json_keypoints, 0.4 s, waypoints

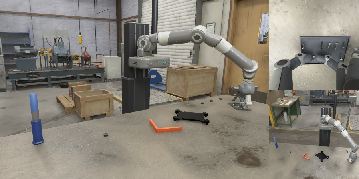R 622 430 9, -4 3 -100, -77 64 5, 8, tips 0 -17 157, 30 123 158, 0 14 160, -30 125 157. Base. Camera 1342 -880 426, -84 50 -22, 51 86 0
{"arm": {"points": [626.6, 426.8, 129.2, 632.5, 421.5, 8.7, 611.4, 439.2, 10.0], "thumb": [0.0, -16.8, 157.5], "index": [30.3, 123.5, 158.2], "middle": [0.0, 14.1, 159.6], "ring": [-30.3, 124.8, 156.9]}, "base": [0.0, 0.0, 0.000]}

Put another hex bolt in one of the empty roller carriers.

{"arm": {"points": [627.5, 427.1, 128.8, 630.4, 423.5, 8.4, 613.7, 437.5, 9.6], "thumb": [0.0, -12.8, 157.9], "index": [30.3, 125.0, 157.0], "middle": [0.0, 10.5, 160.1], "ring": [-30.3, 124.2, 156.7]}, "base": [0.3, 0.0, 0.000]}
